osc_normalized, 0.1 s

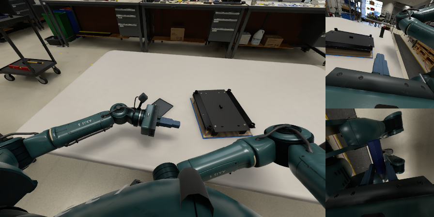R 141 27 729, -32 4 -95, 95 -1 -32, 31. L 418 17 867, 6 -99 -16, -100 -6 0, 0. Base. Head 10 45. Camera 109 14 1256, 70 12 -71, 17 -98 0

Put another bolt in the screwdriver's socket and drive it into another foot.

[0.000, 0.000, 0.000, 0.000, 0.000, 0.000, 1.00, 0.000, 0.000, 0.000, 0.000, 0.000, 0.000, 0.99, 0.000, 0.000, 0.000, 0.000, 0.000]
